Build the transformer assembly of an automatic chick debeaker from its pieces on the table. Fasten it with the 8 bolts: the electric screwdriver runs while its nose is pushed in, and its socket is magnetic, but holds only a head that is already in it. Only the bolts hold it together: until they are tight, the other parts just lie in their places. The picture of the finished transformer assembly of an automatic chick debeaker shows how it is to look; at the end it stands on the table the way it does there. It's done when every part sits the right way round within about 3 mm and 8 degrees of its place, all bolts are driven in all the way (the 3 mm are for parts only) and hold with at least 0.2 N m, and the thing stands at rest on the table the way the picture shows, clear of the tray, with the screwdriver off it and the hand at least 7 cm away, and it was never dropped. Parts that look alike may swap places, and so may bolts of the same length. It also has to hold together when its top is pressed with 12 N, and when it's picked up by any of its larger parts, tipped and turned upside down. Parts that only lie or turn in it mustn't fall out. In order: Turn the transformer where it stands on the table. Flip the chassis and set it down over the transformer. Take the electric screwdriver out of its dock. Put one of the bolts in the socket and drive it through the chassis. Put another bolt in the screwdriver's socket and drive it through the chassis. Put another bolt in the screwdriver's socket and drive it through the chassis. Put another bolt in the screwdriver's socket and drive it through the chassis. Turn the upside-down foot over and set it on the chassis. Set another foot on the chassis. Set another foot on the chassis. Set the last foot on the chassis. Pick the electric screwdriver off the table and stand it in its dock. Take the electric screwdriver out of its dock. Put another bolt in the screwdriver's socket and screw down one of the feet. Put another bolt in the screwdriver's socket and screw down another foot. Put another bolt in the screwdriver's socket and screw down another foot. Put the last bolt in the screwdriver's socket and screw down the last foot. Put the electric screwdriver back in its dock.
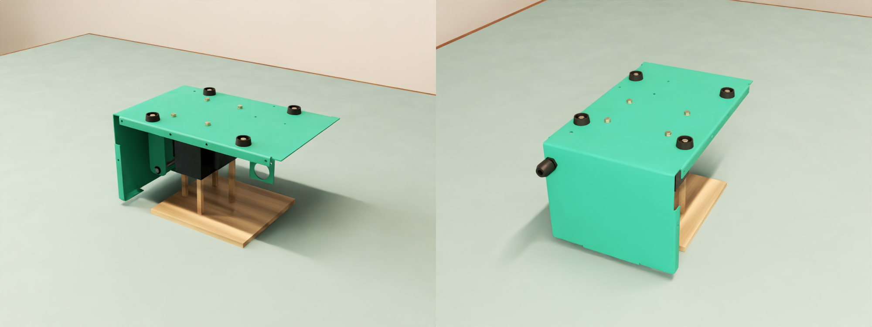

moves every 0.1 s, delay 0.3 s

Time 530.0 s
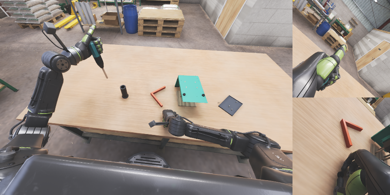C554 R529652313500600500502500600005t518532605i518562606m506543571r491540564l479539558e603603267 L454560373592512538538498408000t565404580i522464565m505466570r489466572l472460576e395599275 E506554

Rt501503499i501496500m500500497r499500497l500500498
Rt501504499i501496499m500500497l500501498
Ri501495499m500500497r500501497l500501498
Rt500505499l500501498
Rm500501498r500501498
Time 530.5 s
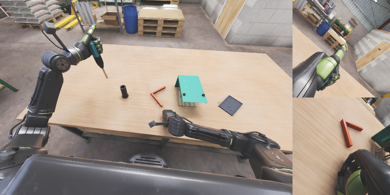C554 R529652313500600500502500600003t518534605i519561606m506543567r490540560l479540554e603604267 L454560372592512538538498408000t565404580i522464565m505466570r489466572l472460576e395599275 E506554

Rr500501499l500501499
Rm500501499l500501499
Rm500501499r499501499
R501500499r499501499
hold
Rr500501499
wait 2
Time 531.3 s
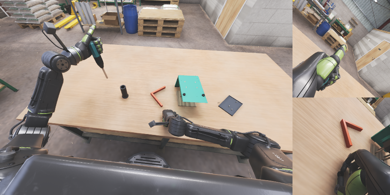C554 R529651313500600500502500600003t518534606i519560607m506545563r490542556l478542551e603603267 L454560373592512538538498408000t565404580i522464565m505466570r489466572l472460576e395599276 E506554

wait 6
Rt501505498
R501499499
R501495499
R501488499i501494498
R502480501
R503471504t500506498
R505464508500501500500
R506458511500502500500e501484517
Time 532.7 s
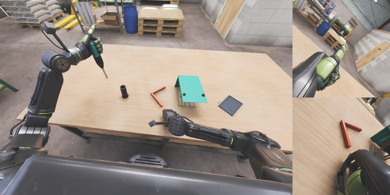C554 R529649313500600500502500600003t518534606i519560607m506545563r490543556l478542551e603603267 L454560372592512538538498408000t565404580i522464565m505466570r489466572l472460576e395599275 E506554

R507455513500503500500
R508454514500503500500t501506497
R510457516500503500500
R512460519500503500500
R514466523500504500500e502480515
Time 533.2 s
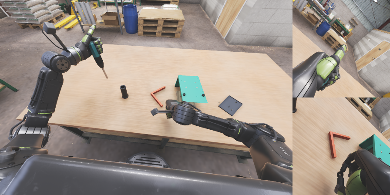C554 R532630318500600500505500600003t517534606i519560607m506545563r490543556l478542551e604596274 L454560372592512538538498408000t565404580i522464565m505466570r489466572l472460576e394599275 E506554

R517475529500505500500
R520483534500506500500
R522490538500507500500
R523497541501508499500
R523501542501508500500
